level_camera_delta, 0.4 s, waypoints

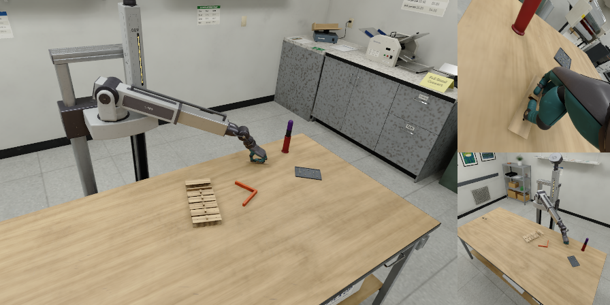R 240 1053 1514, -3 100 0, 100 3 -1, 2, tips 18 33 104, 18 63 105, 6 36 87, -8 31 78, -18 33 71. Base. Camera 1815, 4 55 84, 100 -6 0

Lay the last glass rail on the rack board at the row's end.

R500499500500500500501t500499500i499501500m500500500r500500500l500500500
